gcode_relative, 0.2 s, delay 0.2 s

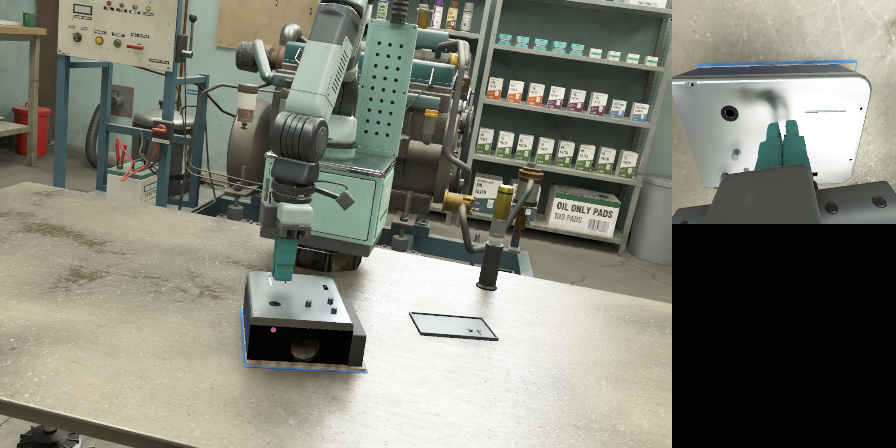R 456 26 114, -1 -1 -100, -87 -50 1, 6. Camera 1536 284 501, -95 -16 -26, -20 97 14

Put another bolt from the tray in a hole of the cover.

G91 G1 X-31.6 Y5.6 Z-2.1 A-0.1 B0.1 C0.0 S0.0
